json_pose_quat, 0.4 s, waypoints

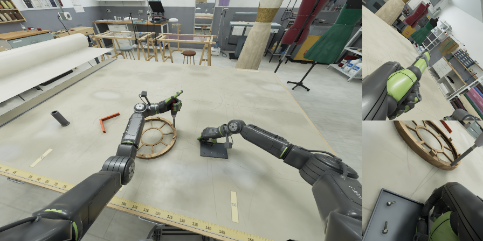R 509 -143 759, 3 7 -100, 36 93 7, 3, tips 17 34 106, 18 60 108, 7 44 74, -10 40 66, -21 39 59. L 594 -19 974, -38 -92 -5, -92 38 -5, 0, tips 65 -95 79, 23 -33 64, 5 -31 65, -11 -30 66, -29 -45 76. Base. Head 0 45. Camera 104 -1 1366, 70 0 -71, 0 -100 0
{"right": {"position": [0.509, -0.143, 0.759], "rotation": [0.006, 0.184, 0.982, 0.035], "gripper": 0.003, "thumb": [0.017, 0.034, 0.106], "index": [0.018, 0.060, 0.108], "middle": [0.007, 0.044, 0.074], "ring": [-0.010, 0.040, 0.066], "little": [-0.021, 0.039, 0.059]}, "left": {"position": [0.594, -0.019, 0.974], "rotation": [0.562, 0.389, -0.612, 0.397], "gripper": 0.000, "thumb": [0.065, -0.095, 0.079], "index": [0.023, -0.033, 0.064], "middle": [0.005, -0.031, 0.065], "ring": [-0.011, -0.030, 0.066], "little": [-0.029, -0.045, 0.076]}, "base": [0.000, 0.000, 0.000], "head": [0.001, 0.787]}

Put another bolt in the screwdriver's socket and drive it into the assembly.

{"right": {"position": [0.509, -0.144, 0.755], "rotation": [0.007, 0.183, 0.983, 0.034], "gripper": 0.000, "thumb": [0.019, 0.039, 0.105], "index": [0.019, 0.056, 0.106], "middle": [0.007, 0.044, 0.072], "ring": [-0.010, 0.040, 0.064], "little": [-0.021, 0.039, 0.057]}, "left": {"position": [0.594, -0.019, 0.972], "rotation": [0.566, 0.389, -0.607, 0.399], "thumb": [0.064, -0.096, 0.079], "index": [0.022, -0.036, 0.062], "middle": [0.005, -0.035, 0.059], "ring": [-0.012, -0.034, 0.061], "little": [-0.029, -0.045, 0.074]}, "base": [-0.001, 0.000, 0.000], "head": [0.007, 0.786]}
